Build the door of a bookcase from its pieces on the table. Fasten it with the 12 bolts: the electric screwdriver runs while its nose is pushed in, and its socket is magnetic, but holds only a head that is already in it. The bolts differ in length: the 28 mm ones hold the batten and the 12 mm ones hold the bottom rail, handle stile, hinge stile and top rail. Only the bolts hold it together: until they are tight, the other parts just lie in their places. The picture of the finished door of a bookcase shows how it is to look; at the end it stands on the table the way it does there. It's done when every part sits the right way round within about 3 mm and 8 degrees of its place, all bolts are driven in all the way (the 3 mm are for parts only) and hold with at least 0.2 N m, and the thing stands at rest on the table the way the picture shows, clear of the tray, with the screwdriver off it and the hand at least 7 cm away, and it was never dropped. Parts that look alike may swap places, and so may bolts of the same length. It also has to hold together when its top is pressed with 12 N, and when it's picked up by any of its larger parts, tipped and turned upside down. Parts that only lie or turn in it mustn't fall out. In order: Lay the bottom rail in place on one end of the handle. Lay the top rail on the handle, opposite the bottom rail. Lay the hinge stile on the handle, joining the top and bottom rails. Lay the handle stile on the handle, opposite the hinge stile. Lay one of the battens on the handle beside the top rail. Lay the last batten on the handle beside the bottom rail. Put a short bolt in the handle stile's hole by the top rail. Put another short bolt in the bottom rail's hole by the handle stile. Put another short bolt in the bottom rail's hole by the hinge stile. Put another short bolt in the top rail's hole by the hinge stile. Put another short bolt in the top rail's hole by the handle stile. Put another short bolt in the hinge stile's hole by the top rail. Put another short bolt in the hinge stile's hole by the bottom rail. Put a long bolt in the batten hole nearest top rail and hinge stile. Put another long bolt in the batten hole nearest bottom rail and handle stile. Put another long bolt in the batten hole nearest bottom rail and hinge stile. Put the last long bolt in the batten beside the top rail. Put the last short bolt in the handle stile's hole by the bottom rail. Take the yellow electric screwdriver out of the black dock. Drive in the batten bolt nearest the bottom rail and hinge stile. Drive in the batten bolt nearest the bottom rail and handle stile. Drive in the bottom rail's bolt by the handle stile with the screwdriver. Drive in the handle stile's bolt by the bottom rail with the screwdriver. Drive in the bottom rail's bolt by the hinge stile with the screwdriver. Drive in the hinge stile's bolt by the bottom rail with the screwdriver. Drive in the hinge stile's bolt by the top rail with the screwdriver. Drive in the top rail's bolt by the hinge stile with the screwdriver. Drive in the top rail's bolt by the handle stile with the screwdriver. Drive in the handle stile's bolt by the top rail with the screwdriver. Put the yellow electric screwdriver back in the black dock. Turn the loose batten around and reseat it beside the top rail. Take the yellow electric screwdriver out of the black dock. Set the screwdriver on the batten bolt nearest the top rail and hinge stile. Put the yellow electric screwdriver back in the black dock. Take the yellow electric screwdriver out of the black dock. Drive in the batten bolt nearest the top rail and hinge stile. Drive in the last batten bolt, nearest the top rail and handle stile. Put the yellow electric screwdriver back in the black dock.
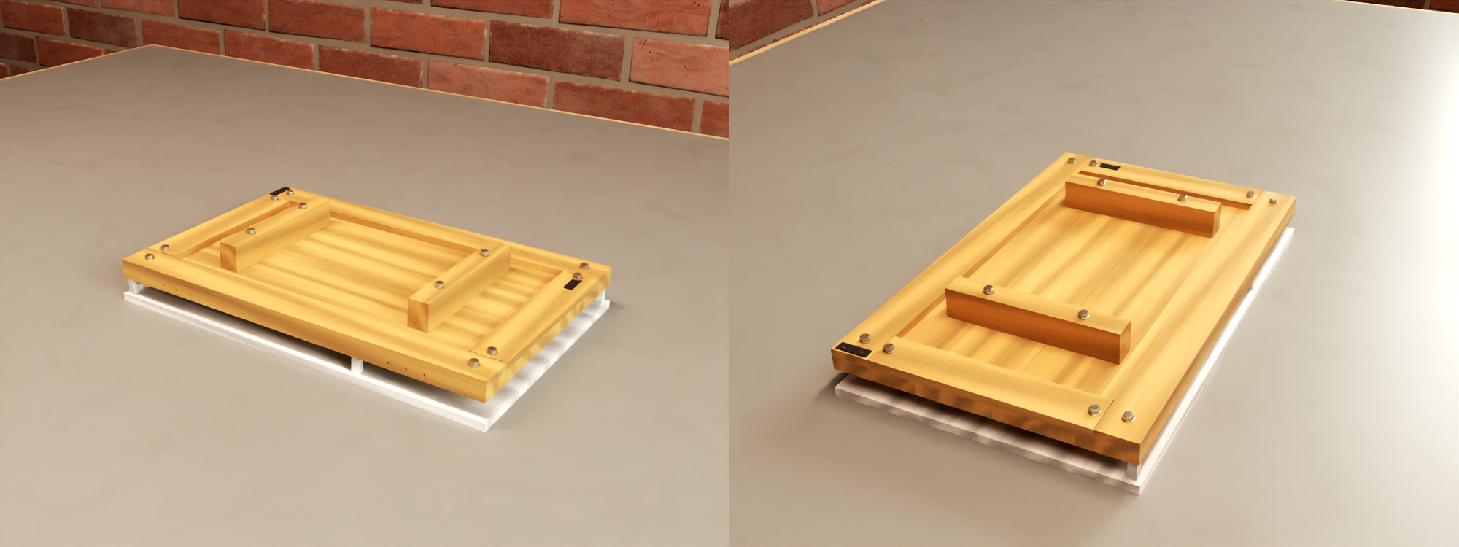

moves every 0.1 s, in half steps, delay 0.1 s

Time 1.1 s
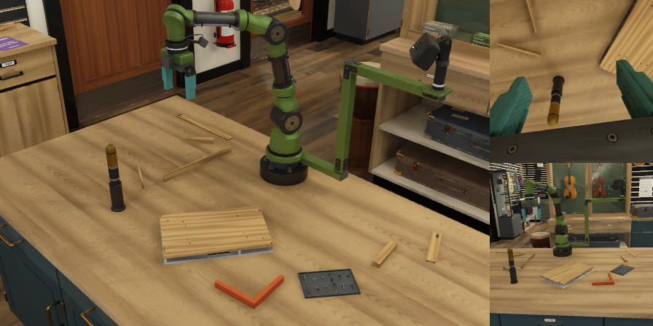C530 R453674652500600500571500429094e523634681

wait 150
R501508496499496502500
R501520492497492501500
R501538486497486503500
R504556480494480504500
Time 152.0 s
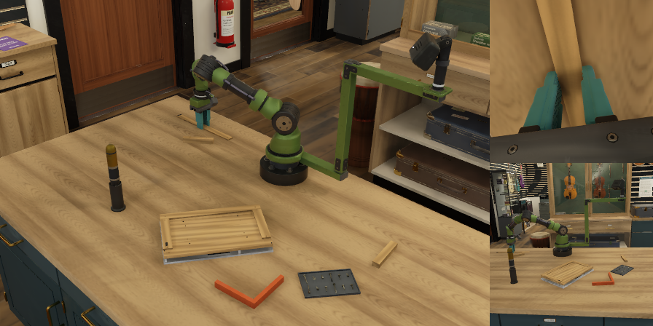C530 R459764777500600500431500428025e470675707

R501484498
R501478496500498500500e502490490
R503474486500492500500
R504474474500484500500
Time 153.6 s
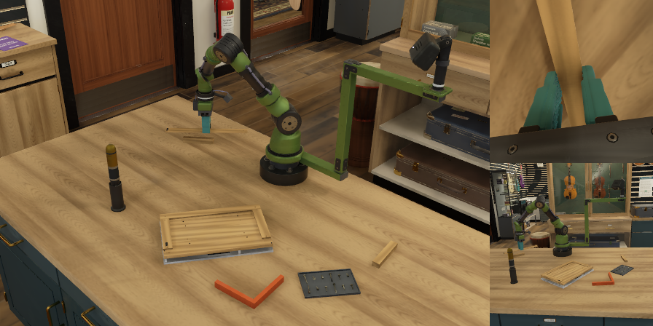C530 R465751740500600500502500400025e489649682

R510490437500464500500
R512490438500464500500
R509490439500462500500e551476480
R509492439500462500500
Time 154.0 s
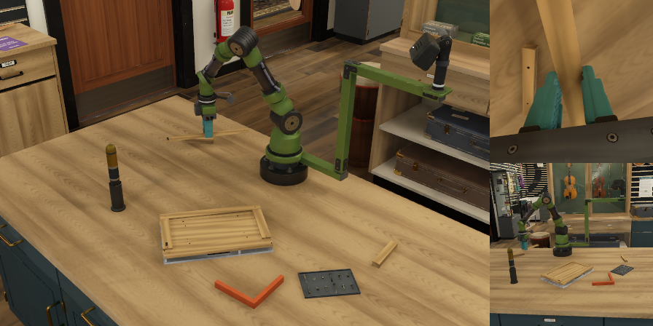C530 R468748727500600500529500404025e500642677

R510494437498464499500
R509494439498464499500
R511494440500462500500
R511494440500462500500
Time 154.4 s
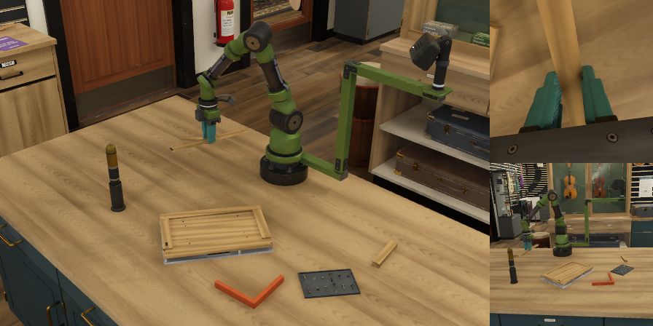C530 R470747713500600500555500416025e511638675

R510496437500462500500
R510496437500464500500
R512496438498464499500
R512496438498462499500
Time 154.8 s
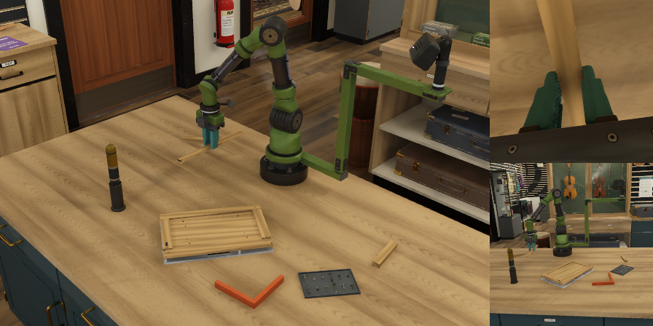C530 R472746700500600500576500435025e523634679

R512496438500462500500
R510494437500462500500
R510494437500462500500
R510496437500464500500
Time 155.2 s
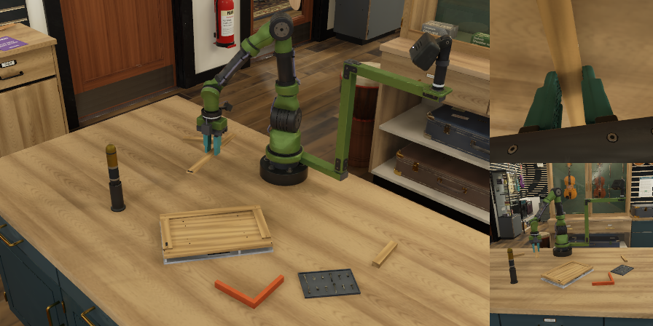C530 R474745687500600500591500459025e530633688

R509498439498464499500
R509498439498462499500
R509496439500462500500
R509496439500462500500
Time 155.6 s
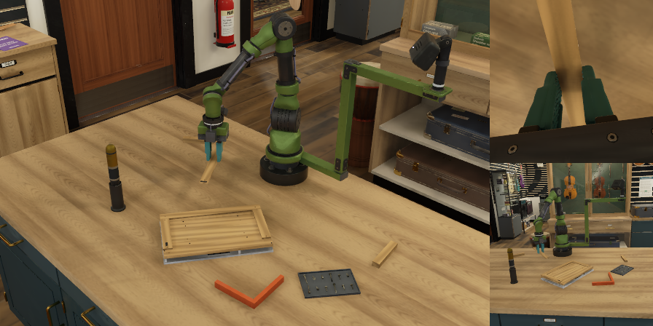C530 R476744673500600500599500486025e530633688

R512496438498462499500
R512496438498464499500
R510496437500464500500
R510498437500462500500
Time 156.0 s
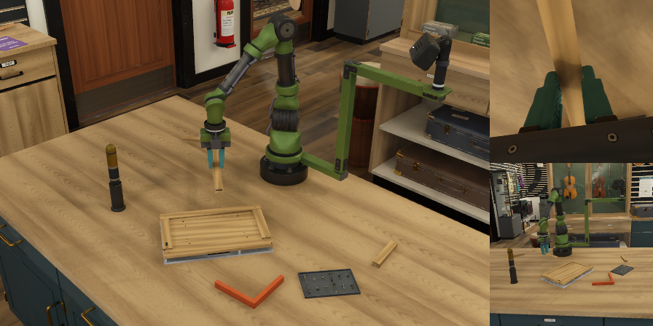C530 R478744660500600500599500514025e530633685

R509498439500462500500
R511500440498462499500
R510500437498462499500
R510500437500464500500
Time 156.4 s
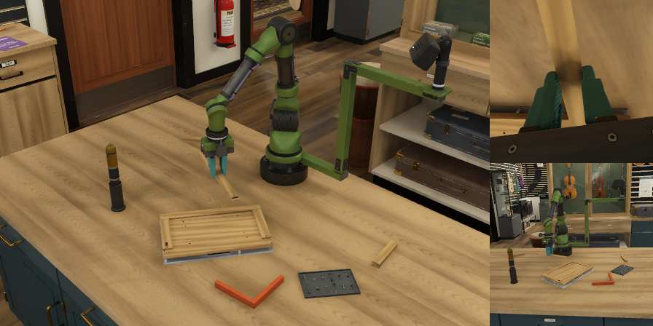C530 R481744647500600500591500542025e530634678

R510500437500464500500
R512500438498462499500e506508459
R510500437498462499500
R510502437500462500500
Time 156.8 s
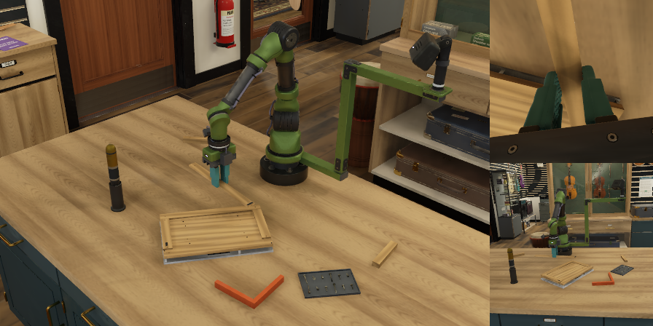C530 R483743633500600500575500566025e530635669

R510504437500464500500
R510506437498464499500
R510506437498462499500
R511506440500462500500
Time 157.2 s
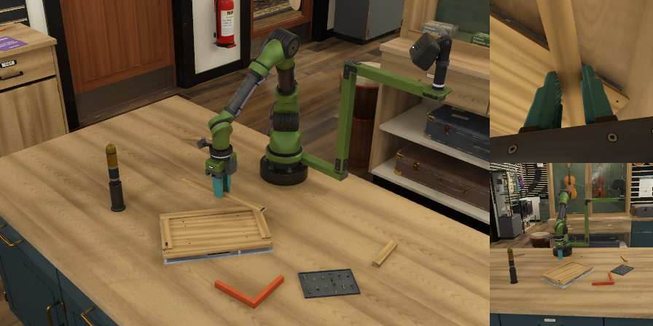C530 R485745619501600500554499584025e530638660

R511506440499462502500
R509506439499462502500
R509508439498464499500
R510508437498464499500
